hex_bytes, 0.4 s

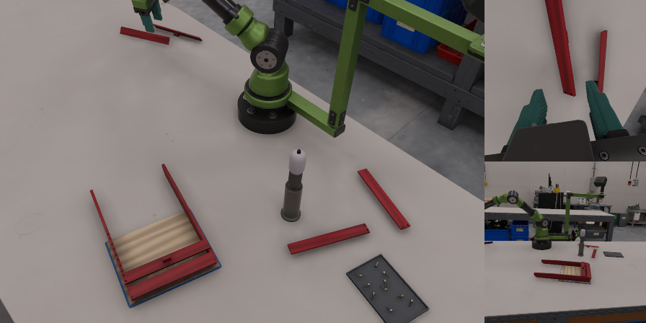R -295 827 1406, 7 98 19, 34 -20 92, 50. Camera 910, 0 73 68, 100 0 0

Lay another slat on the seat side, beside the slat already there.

80383680880A7ED814789
